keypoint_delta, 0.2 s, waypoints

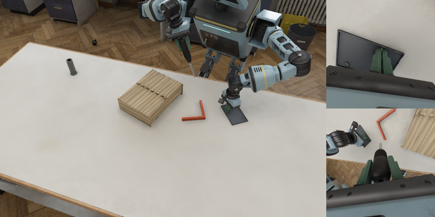R 94 760 1069, 35 91 -24, -91 38 13, 36. L 347 1092 934, 0 100 -1, -42 1 91, 2. Base. Camera 1107, -1 75 66, 100 2 0

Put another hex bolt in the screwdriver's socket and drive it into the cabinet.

R500499500467513504532486495 L500495500502500496498500504 B500500500
